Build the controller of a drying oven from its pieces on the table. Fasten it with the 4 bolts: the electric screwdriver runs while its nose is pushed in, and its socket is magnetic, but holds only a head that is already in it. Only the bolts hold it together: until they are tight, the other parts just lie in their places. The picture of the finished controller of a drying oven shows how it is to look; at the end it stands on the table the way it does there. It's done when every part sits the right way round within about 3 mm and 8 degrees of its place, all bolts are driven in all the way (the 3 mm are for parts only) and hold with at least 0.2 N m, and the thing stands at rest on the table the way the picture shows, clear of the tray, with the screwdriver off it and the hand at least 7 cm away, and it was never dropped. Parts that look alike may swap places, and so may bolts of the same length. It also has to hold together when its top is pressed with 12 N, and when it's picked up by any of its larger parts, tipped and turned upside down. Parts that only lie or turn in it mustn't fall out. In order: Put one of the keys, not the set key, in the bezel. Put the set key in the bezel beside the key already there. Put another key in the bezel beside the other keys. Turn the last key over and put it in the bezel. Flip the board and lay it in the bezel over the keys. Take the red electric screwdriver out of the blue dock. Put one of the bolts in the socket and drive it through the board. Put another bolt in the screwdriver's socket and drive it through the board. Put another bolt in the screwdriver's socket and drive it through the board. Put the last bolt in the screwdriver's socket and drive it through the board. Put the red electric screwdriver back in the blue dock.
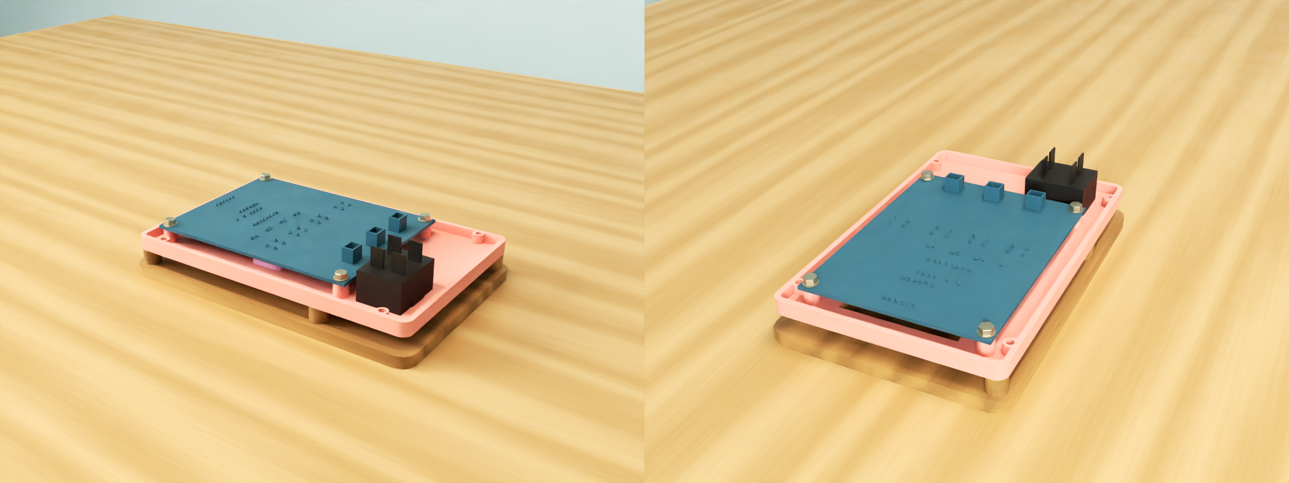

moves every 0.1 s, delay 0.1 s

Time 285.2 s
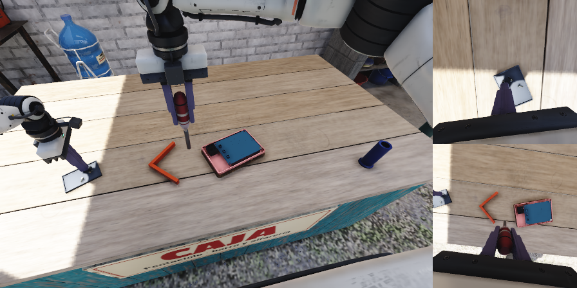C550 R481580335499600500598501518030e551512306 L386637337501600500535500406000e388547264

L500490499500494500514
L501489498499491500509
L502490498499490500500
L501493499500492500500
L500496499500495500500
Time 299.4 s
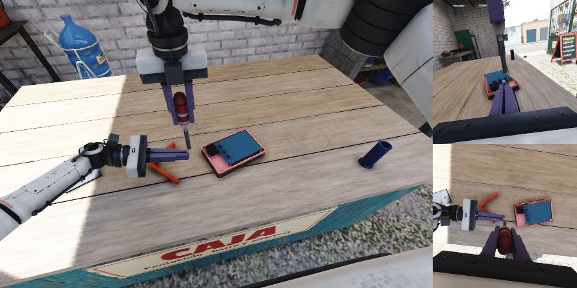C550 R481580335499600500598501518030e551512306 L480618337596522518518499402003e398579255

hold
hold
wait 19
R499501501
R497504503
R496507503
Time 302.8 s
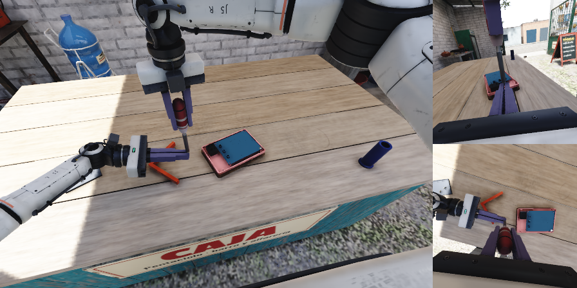C550 R479585336500600500592500539030e548516307 L480618337596522517518499402003e398579256

R499500500500480500500
R499500499500480500500
R499500499500480501500
R499501500500480501500
R500501500500481501500
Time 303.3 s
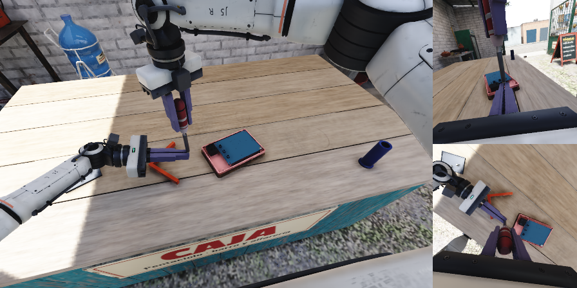C550 R479586336500600500571500571030e549517307 L480618337596522517518499402003e398579256

R500500500500481500500
R500500500500480500500
R500500500500480501500
R499501500500480501500
R499501500500482500500
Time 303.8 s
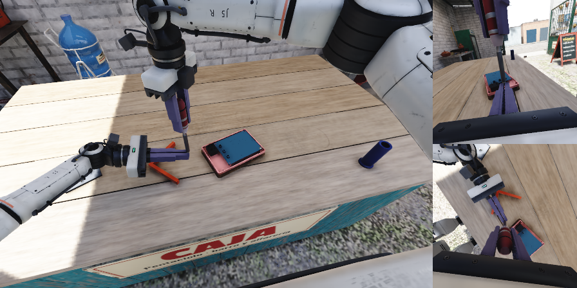C550 R479586336500600500540500592030e549518307 L480618337596522517518499402003e398579256

R499501499500485500500
R500501500500489501500
hold
hold
hold
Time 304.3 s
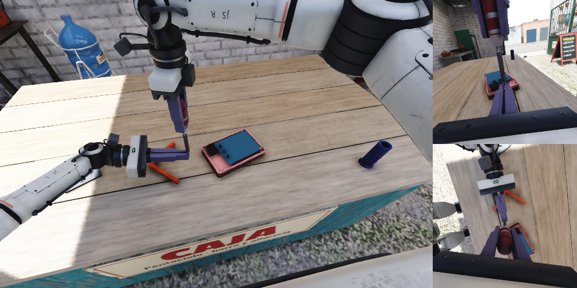C550 R479586336500600499516501599030e549519308 L480618337596522517518499402003e398579256

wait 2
R499499500
hold
R499500499500501500500
R499500499500504501500
R500501499500511501500
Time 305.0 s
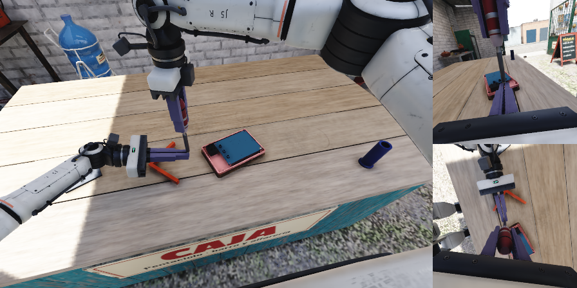C550 R479586336501600499518500598030e548519308 L480618337596522517518499402003e398579256

R500501500500517501500
R500501500500520501500
R500500500500521500500
R500500500500521500500
R500500500500521500500
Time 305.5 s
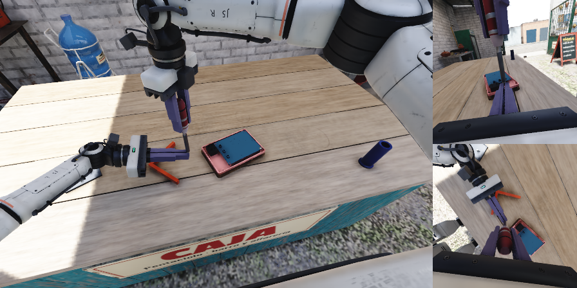C550 R479586336500600500550500587030e549518307 L480618337596522517518499402002e398579256

R500500500500520501500
R500500500500520501500 L500499500
R500500500500521500500
R500500500500521500500
R500501500500520500500e500495499
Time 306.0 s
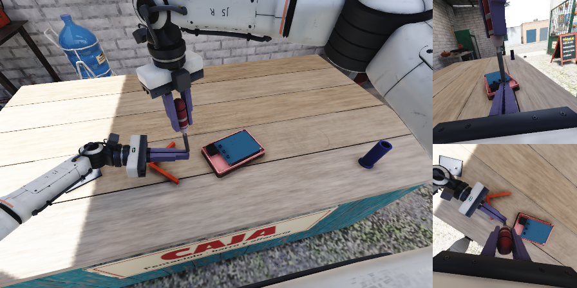C550 R479586336500600500579500561030e549518307 L480618337596522517518499402003e398579256

R500501500500520500500
R500500500500520500500
R500501500500520500500
R500500500500517501500
R500500500500513501500
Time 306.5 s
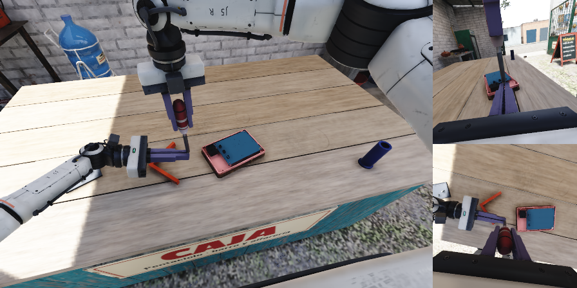C550 R479586336500600500596500527030e548516307 L480618337596522517518499402003e398579256

R499500500500507500500
hold
hold
hold
hold
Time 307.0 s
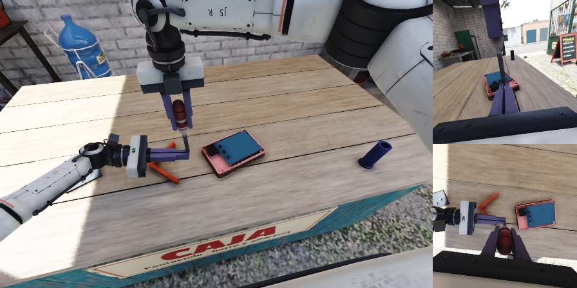C550 R479586336500600500598500518030e548516307 L480618337596522517518499402003e398579256

hold
hold
R500499500500500501500
hold
hold
hold
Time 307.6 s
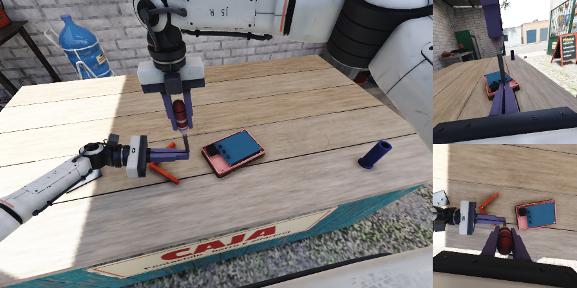C550 R479587336499600500598500518030e548516307 L480618337596522517518499402003e398579256

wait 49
L500500500500500500514
R500500500 L500500500500500500513
hold
L501500500
hold
hold
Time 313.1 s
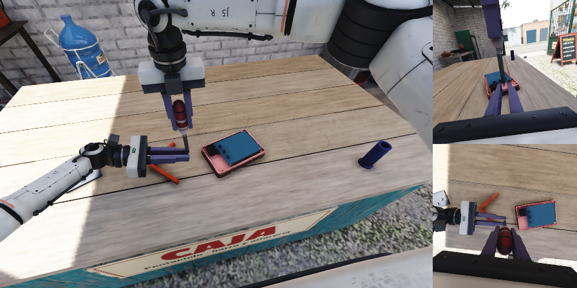C550 R479587336499600500598501518030e549516307 L480618337596522517518499402016e398579256

R501500499
hold
L499500500
R499500500 L497500499
R499499500 L494498499
R500498500 L490494498500500501500
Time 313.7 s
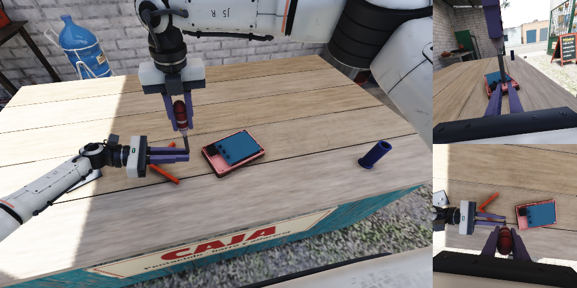C550 R479587336499600500598501518030e549516307 L479618337596522517518499402016e398579255

R501496501 L487489498500501503484
R503495503 L486484499500501504500
R507495506 L491480500500502505500
R512497511 L500478502499503507500
R517500517 L511481504499503508500
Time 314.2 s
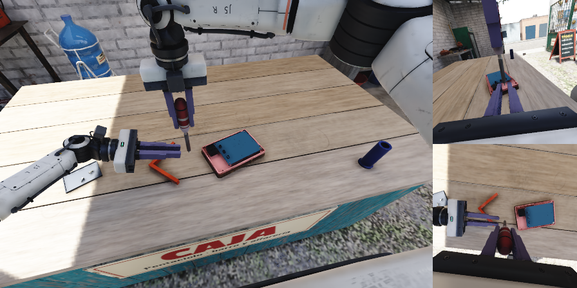C550 R481586338499600500598501518030e550516307 L473611336595527516517500401008e392574255

R523505525 L522488507499503509500
R526510529 L532498508499504509500
R526515529 L538510511499504510500
R524517527 L540520510498503510500
R521517522 L536525507499503509500
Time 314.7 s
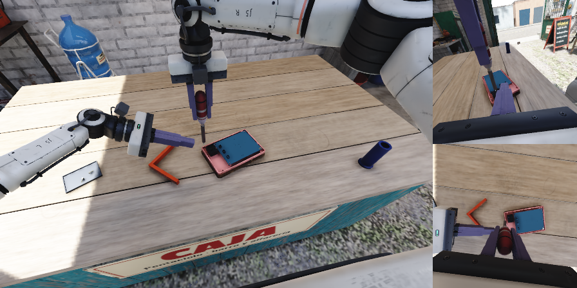C550 R493590351499600500598501518030e556520309 L487608340590543509510500400000e398566265

R517514516 L529527504499503508500
R511510510 L523525503499503507500
R507505506501500500500 L518521502500502505500
R503502503 L511515502500501503500
R501500500 L506510500500500502500
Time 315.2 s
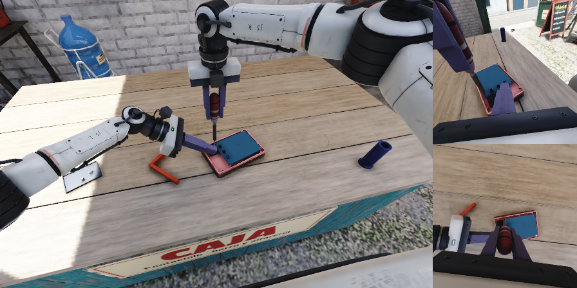C550 R501597358499600500598501518030e559524309 L502621342583555503504499400000e414567275

L503504500500500502500
L501501500
L500500500500500500500
hold
hold
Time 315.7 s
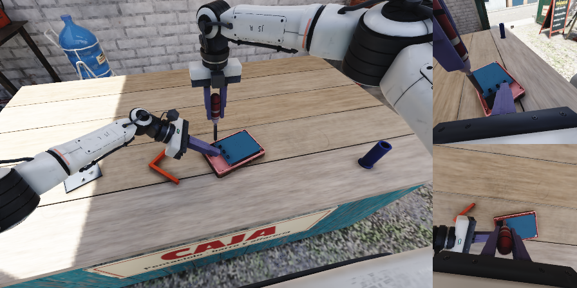C550 R501597359499600501598501518030e559524309 L504624343582557502503499400000e416567276

L500499500
hold
hold
hold
hold
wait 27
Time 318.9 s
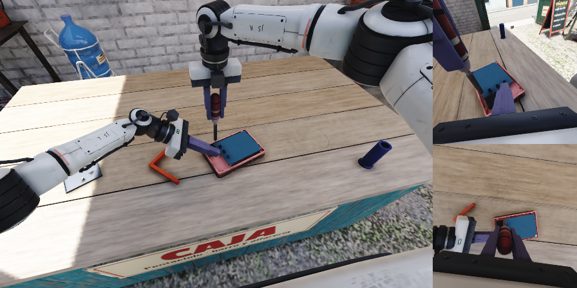C550 R501597359499600501598501518030e559524309 L504624343582557502503499400000e416567275

hold
hold
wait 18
R500501500
R499503500
R499506500
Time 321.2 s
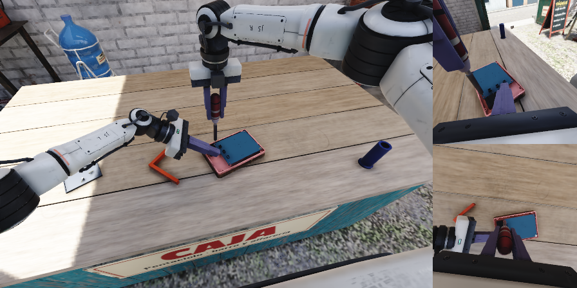C550 R501597359499600501598501518030e559524309 L504624343582557502503499400000e416567275

R499507500 L500501499
R500505501 L500504499
R500503501 L500506500
R500502500 L501508501
R500502500 L501509500
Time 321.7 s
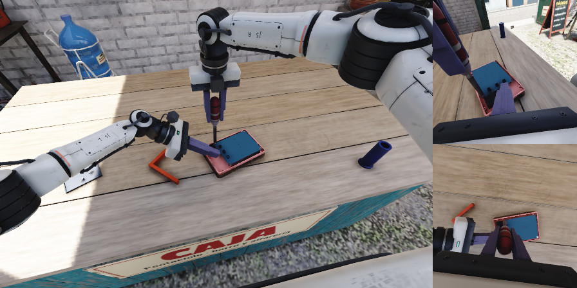C550 R501600359499600501598501518030e558526310 L504625342582557502504499400000e416568275

R500502500 L500510500
R500503500 L501510500
R500504500 L502510500
R501504500 L502508500
L500506501
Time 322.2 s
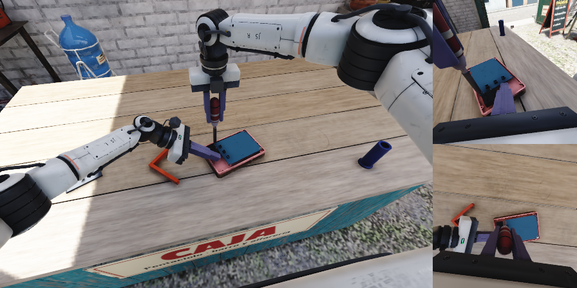C550 R501601359499600501598501518030e558526310 L505630343582557502503499400000e419571275

L500505501
hold
hold
L499505499
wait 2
R500501500
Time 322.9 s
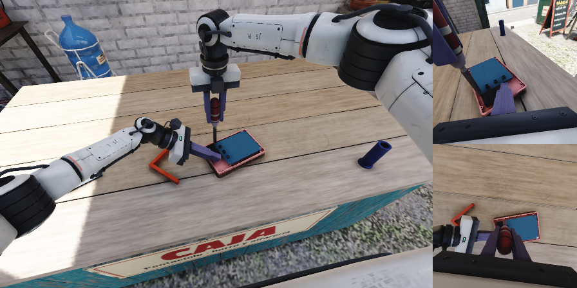C550 R501601359499600501598501518030e558526310 L505631343583556502504499400000e420571275

R501499500
R501497500
R501494500
R499493500
R499494500
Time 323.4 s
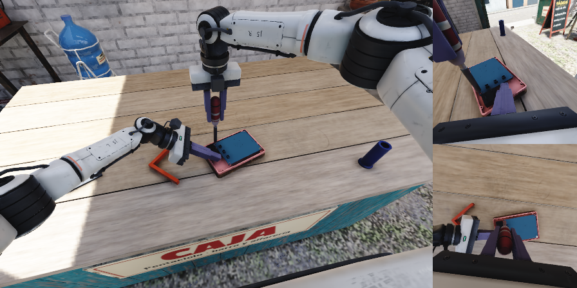C550 R501599359499600501598501518030e559526310 L505631343583556502503499400000e420571275

R499496501
hold
hold
hold
hold
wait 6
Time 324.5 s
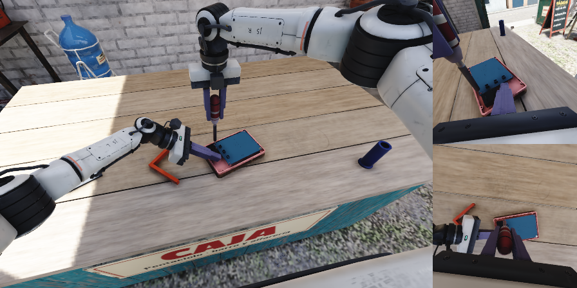C550 R501598359499600501598501518030e558525310 L505631343583556502503499400000e420571275

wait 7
R500500500
R500502500
R501504500
R501505500
R500504500
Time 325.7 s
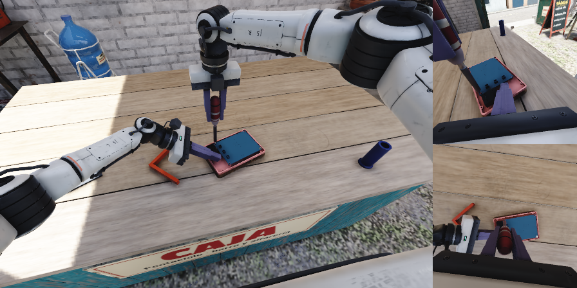C550 R501599359499600501598501518030e559525310 L505631343583556502503499400000e420571275

hold
R500502500 L499505499500500502500
R500502500
R500502500
R500502500 L499505499500500501500
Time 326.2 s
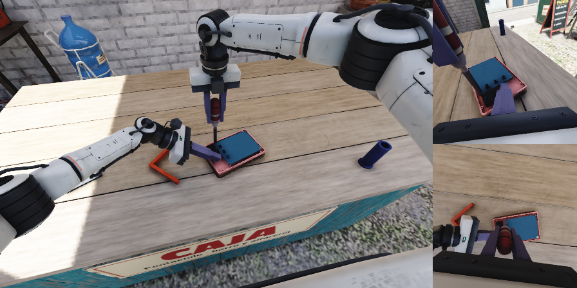C550 R501601359499600501598501518030e559526310 L505631343582557503504499400000e420571275

R500502500
R500502500
hold
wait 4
R499501500
R499504500
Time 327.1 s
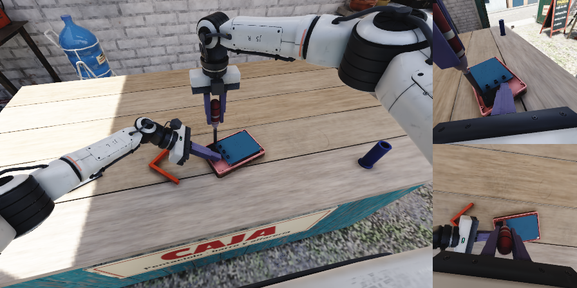C550 R501602359499600501598501518030e559527310 L505631343582557503504500400000e420571275

R500506500
R500508500
L499505499
R499507500
hold
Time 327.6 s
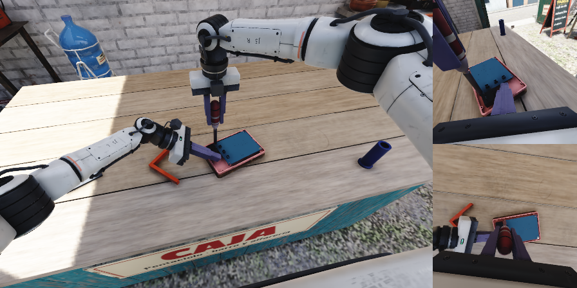C550 R501603359500600501598500518030e558527310 L505631343582557503504500400000e420571275

R500507499
R500507500
R500507500
R500507501
R499508501
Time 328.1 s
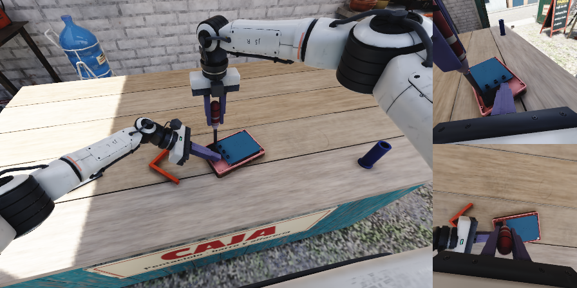C550 R501603359499600501598500518030e558528310 L505631343582557503504500400000e420571275

hold
R499507500
R499507500
R499507499
hold
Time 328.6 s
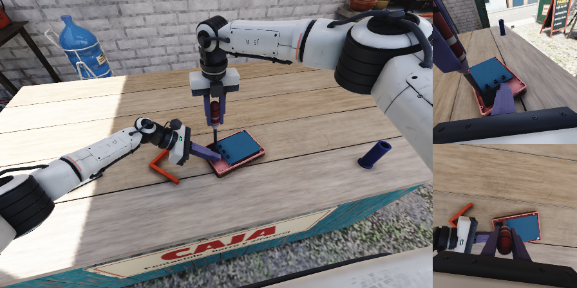C550 R501604359500600501598500518030e558528310 L505631343582557503504500400000e420571275

R500508500
hold
hold
hold
R499508500
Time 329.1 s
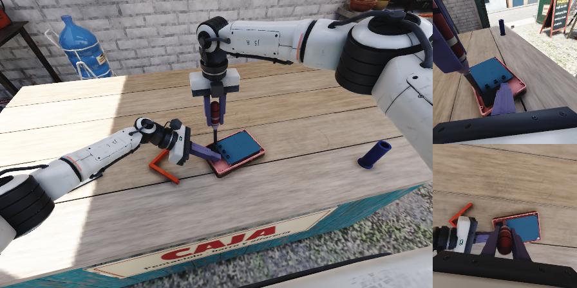C550 R501604359500600501598500518030e558528310 L505631343582557503504500400000e420571275

hold
hold
hold
R500508500
hold
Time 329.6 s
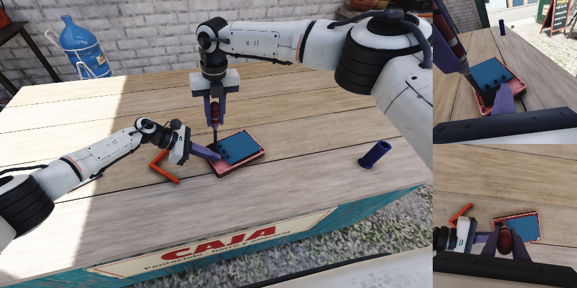C550 R501604359500600501598500518030e558528310 L505631343582557503504500400000e420571275

R499508500
hold
hold
hold
hold
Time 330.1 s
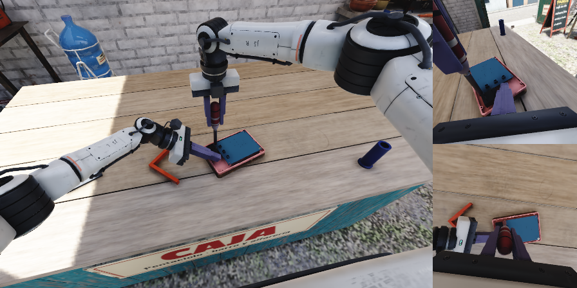C550 R501604359500600501598500519030e558528310 L505631343582557503504500400000e420571275

hold
R499508500
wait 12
R500506500
R500503500
R500499500
R500496500
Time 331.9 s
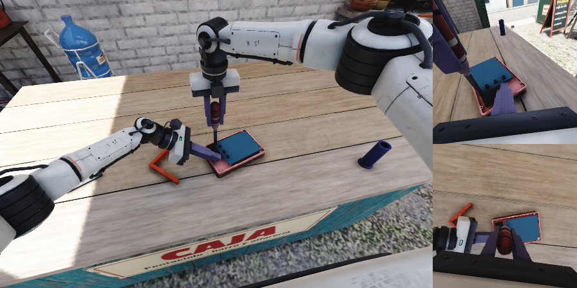C550 R501604359500600501598500518030e558528310 L505631343582557503504500400000e420571275

R500492500
R499485500
R499479500
R500481500 L499503499
R500485500 L497499499
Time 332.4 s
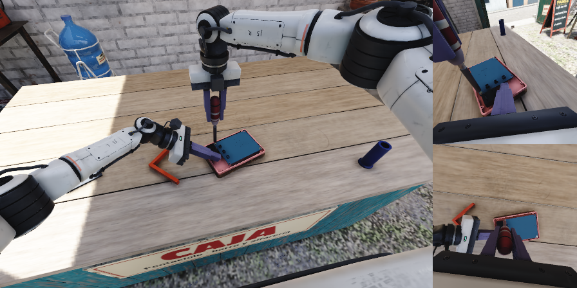C550 R501598359499600501598501518030e559525310 L505631343582557503504500400000e420571275

R500491499 L494494499500500501514
L490487500500500500511
L488485499
L488488499
L491494499
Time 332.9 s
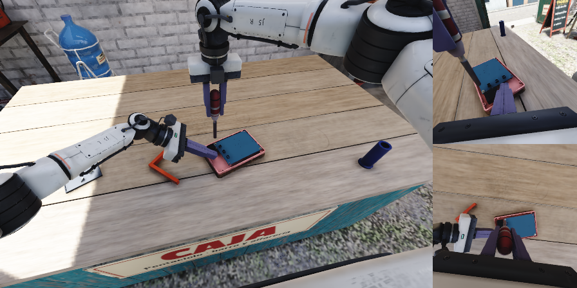C550 R501594358499600501598501518030e559523309 L501627343582557503504500400010e415569274

L496498500
hold
L500500500
hold
hold
hold
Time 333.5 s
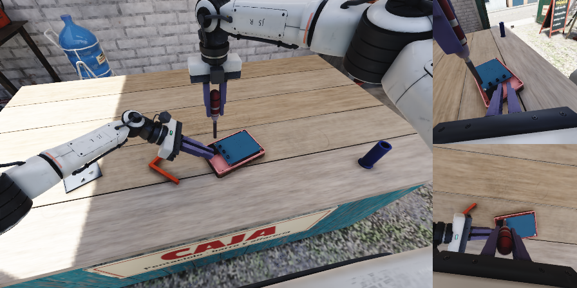C550 R501594358499600501598501518030e559523309 L499625342582557503504500400011e413568274

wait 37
R499497499 L499499500498499501500
R498493498 L496498500496497501500
R496489494 L492496499494494501500
R494485490 L488495498490492502500
R489481485 L483493498486489502500
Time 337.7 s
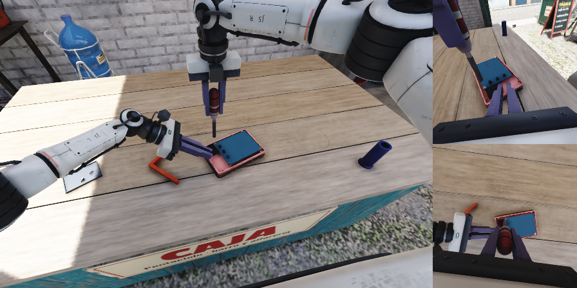C550 R500591357499600501598501518030e559522309 L497624342581558503508494401011e411567274

R485479481 L478493498483486503500
R479480476 L474493498481483503500
R476481473 L473492498480481503500
R476486473 L473493497480480503500
R478491475 L474494497480480504500
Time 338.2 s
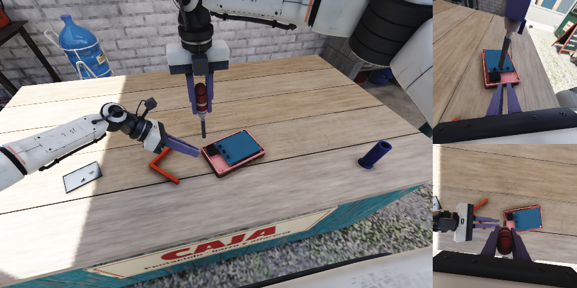C550 R491581346499600501598501518030e556515308 L485621342576564506536465414011e402560271

R481497479 L474494498480480503500
R485501483 L474494498480479503500
R490504488 L473495497481479503500
R494504492 L473495496482478502500
R497503496 L473496496482478502500
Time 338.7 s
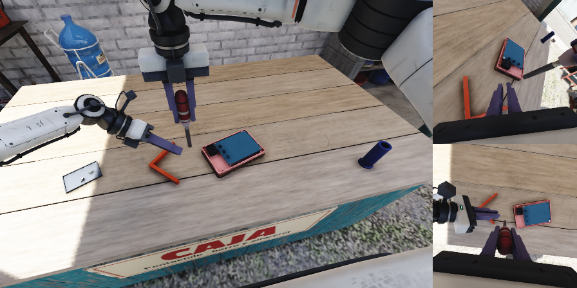C550 R481580336499600501598501518030e551514307 L470618340569572509567443452011e393551268

L473496497482478502500e489482494
Re499498499 L472497497482477502500
L471499496483476502500
L472499496484476502500
L472499497484476502500
